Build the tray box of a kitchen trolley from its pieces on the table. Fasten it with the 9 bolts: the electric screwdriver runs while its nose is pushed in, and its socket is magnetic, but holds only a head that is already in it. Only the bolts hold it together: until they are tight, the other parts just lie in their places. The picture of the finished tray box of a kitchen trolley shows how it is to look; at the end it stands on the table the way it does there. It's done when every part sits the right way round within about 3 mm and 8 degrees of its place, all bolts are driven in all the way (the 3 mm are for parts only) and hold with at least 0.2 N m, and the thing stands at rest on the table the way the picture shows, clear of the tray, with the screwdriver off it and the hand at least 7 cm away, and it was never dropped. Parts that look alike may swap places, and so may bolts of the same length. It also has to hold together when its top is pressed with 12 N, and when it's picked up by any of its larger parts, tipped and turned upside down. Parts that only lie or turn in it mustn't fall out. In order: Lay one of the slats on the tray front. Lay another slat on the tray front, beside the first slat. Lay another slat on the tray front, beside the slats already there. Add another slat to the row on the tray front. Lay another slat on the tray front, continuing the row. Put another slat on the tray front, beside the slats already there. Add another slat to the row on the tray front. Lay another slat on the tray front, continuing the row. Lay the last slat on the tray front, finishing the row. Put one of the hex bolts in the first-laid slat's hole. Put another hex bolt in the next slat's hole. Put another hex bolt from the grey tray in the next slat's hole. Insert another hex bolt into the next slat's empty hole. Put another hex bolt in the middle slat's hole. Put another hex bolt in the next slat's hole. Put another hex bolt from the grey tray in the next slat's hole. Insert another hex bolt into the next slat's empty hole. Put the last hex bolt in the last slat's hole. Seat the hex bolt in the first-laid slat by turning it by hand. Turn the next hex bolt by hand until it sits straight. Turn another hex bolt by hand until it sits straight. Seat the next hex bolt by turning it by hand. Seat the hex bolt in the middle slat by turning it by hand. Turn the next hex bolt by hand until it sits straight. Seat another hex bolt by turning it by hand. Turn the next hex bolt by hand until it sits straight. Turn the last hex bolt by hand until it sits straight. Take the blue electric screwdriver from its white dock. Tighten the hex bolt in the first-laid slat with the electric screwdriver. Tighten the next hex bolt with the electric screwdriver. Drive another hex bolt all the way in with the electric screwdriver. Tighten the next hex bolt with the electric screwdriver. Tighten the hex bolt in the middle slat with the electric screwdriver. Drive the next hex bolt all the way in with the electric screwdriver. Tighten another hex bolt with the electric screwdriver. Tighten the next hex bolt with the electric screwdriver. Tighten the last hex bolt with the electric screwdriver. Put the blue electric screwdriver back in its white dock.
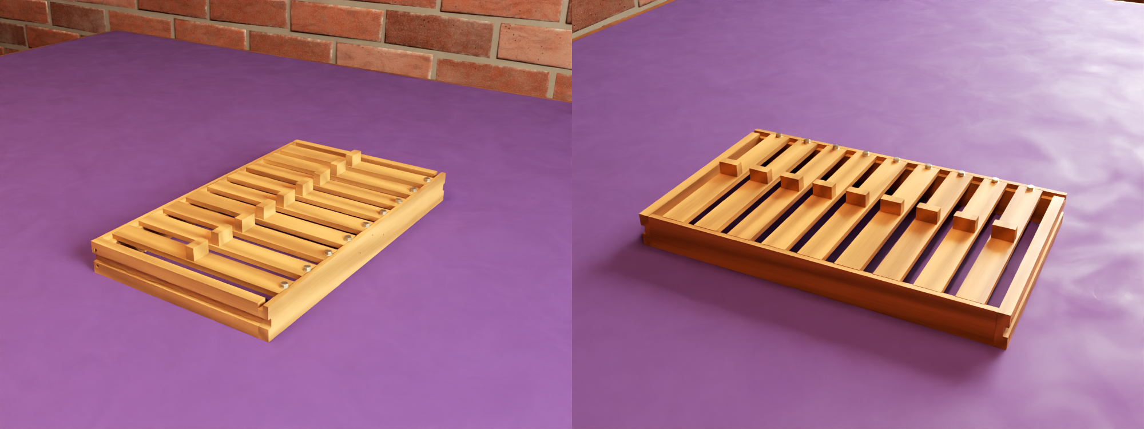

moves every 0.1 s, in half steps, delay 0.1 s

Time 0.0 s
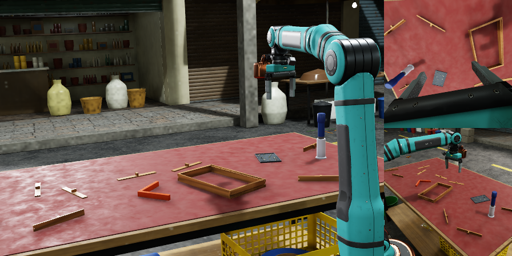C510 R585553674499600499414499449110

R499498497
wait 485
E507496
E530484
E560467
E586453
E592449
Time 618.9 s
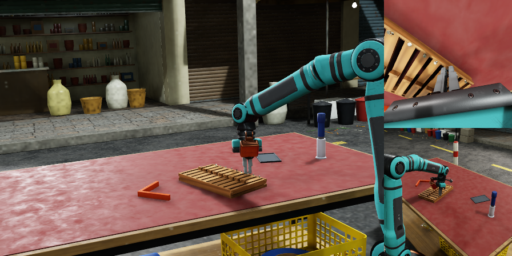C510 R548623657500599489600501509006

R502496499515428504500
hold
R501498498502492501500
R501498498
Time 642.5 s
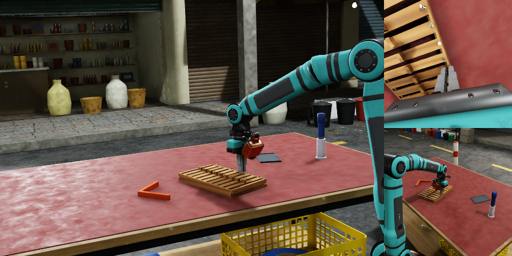C510 R543622663500600501584500554005

hold
hold
hold
hold
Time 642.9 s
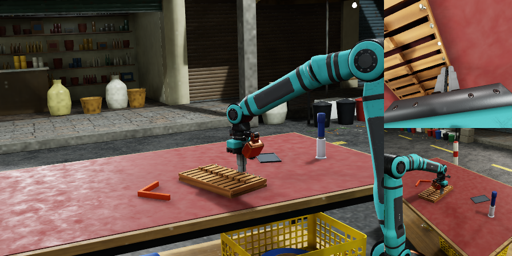C510 R543622663500600500584500554005

hold
hold
hold
hold
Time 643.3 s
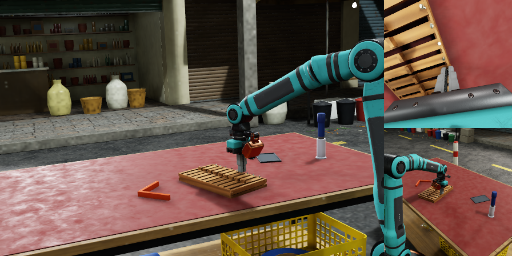C510 R543622663500600500584500554005

hold
hold
hold
hold
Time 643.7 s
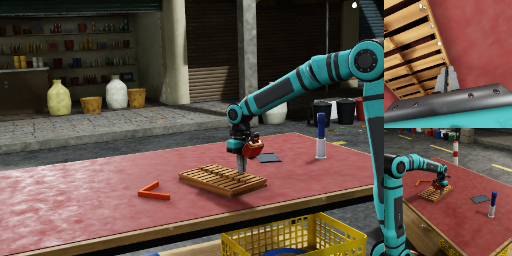C510 R543622663500600500584500554005

hold
hold
hold
hold
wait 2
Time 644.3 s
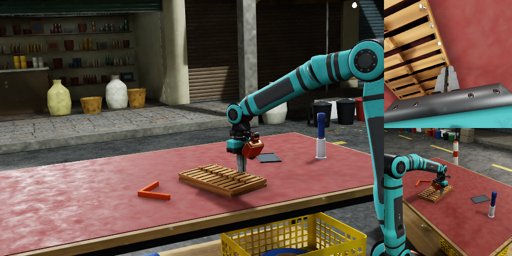C510 R543622663500600500584500554005

hold
hold
hold
hold
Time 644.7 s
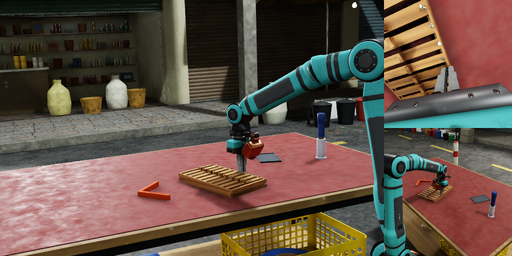C510 R543622663500600500584500554005

hold
hold
hold
hold
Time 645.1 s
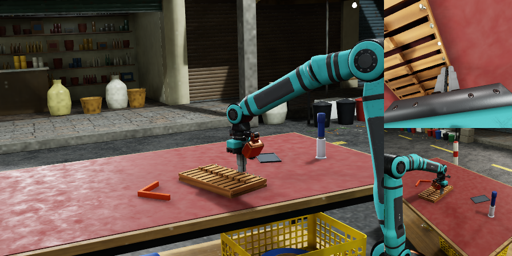C510 R543622663500600500584500554005

hold
hold
hold
hold
hold
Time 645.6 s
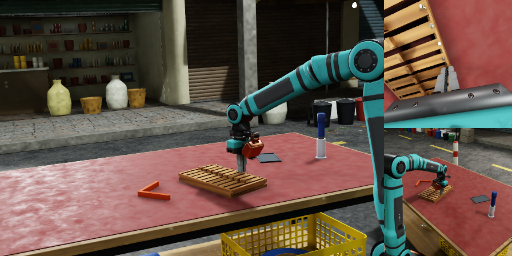C510 R543622663500600500584500554005

hold
hold
hold
hold
R501500498500504500500
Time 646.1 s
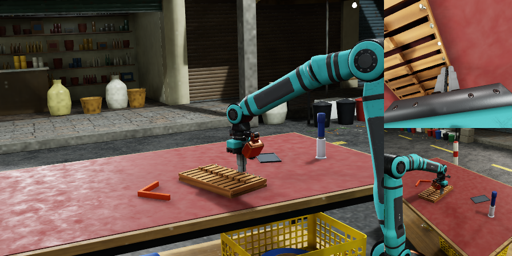C510 R543622663500600500584500554005

R501500498500540500500
R501500498500586500500
R501500498499620502500
R501500498499634502500
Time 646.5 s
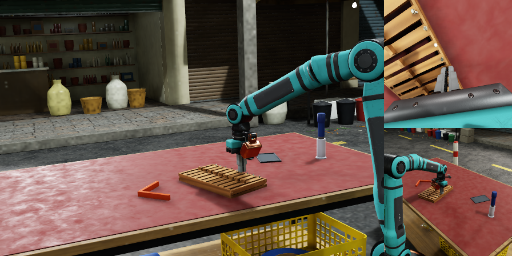C510 R543623663501600500594499534005

R500500498500636502500
R502500498500636502500
R502500499501634502500
R502500499501634502500
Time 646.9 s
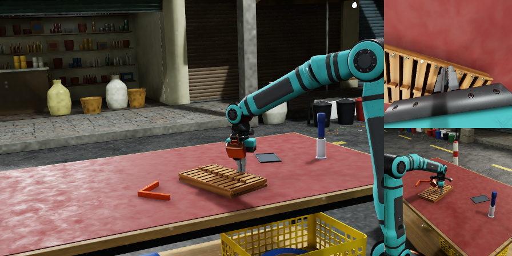C510 R543623663501600500589500454005

R500500500500636500500
R501500498500636500500
R500500500499636502500
R500500500501634502500
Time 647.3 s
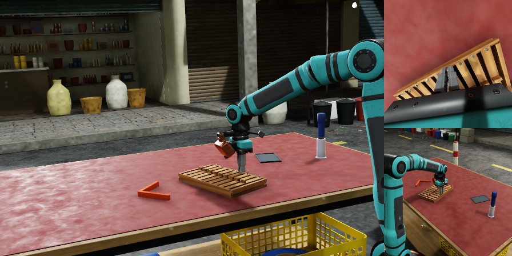C510 R543623663501600499525499403005

R502500500502634502500
R502500500502636502500
R502500499501636502500
R502500499501636502500
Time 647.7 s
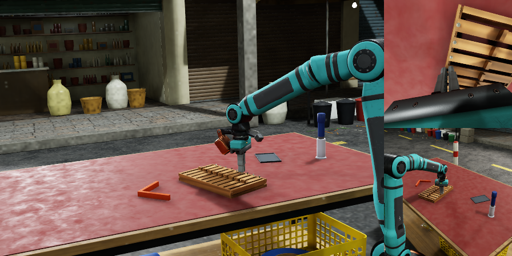C510 R543623663500600499445500417005

R501500499500634500500
R501500498500634500500
R503500499500636500500
R502500498502636500500
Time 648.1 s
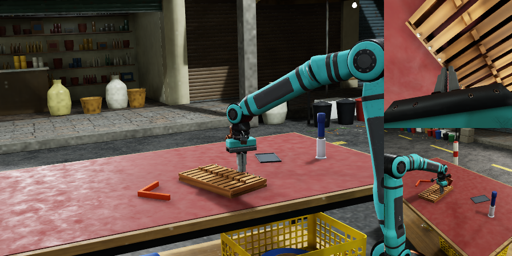C510 R543623663500600499401500485005

R502500498502636500500
R503500497502634499500
R503500496501634502500
R503500497501634502500
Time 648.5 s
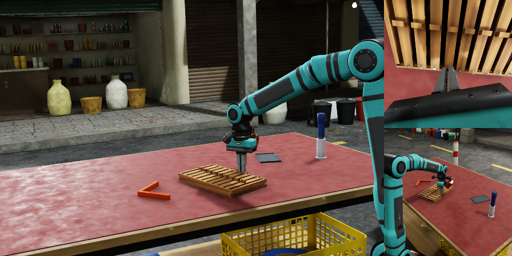C510 R543623663500600500423500564005

R501502498499634502500
R501502498499632502500
R501500498500632500500
R500500498500630500500
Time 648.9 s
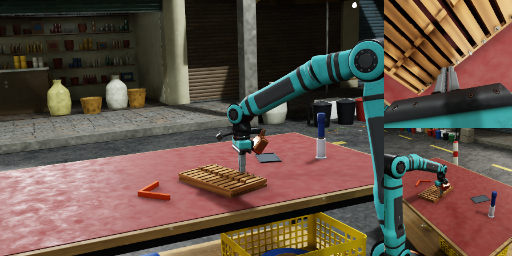C510 R543623663499600500495500600005

R502500498500596500500
R502500499500552500508
hold
hold
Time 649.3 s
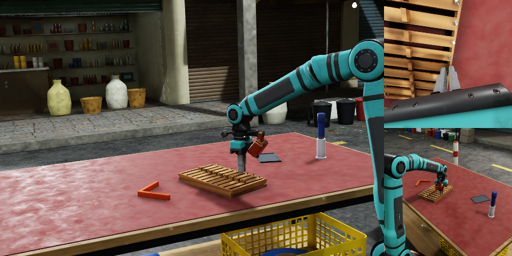C510 R543623663500600501554499584013

hold
hold
hold
hold
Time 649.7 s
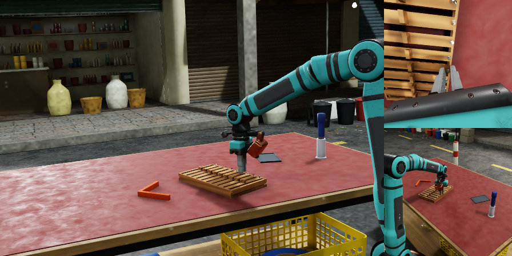C510 R543623663501600500555499584013

hold
hold
hold
hold
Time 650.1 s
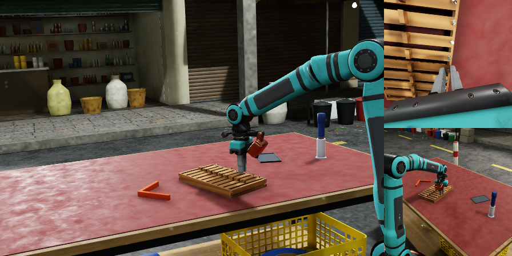C510 R543623663500600500555499584013

hold
hold
hold
hold
